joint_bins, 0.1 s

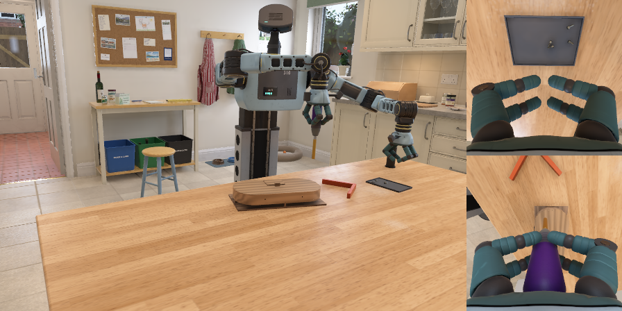R joints 101 15 -95 73 100 -91 62, 531 -40 1014, 1 -1 -100, 100 -9 1, 6, tips 19 -10 108, 19 12 108, -19 14 109, -19 -13 108. L joints 46 56 -47 85 67 -92 37, 504 376 845, 0 0 -100, -96 -30 0, 8, tips 19 12 109, 19 -12 109, -19 -12 109, -19 12 109. Torso joints 685. Base. Camera 1640 -727 1228, -92 31 -25, 32 95 2

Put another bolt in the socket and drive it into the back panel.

128 128 128 128 128 128 128 0 128 128 128 128 128 128 128 128 128 128 128 128 124 128 129 131 127 129 142 18 128 128 128 128 128 128 128 128 128 128 128 128 128 128 128 128
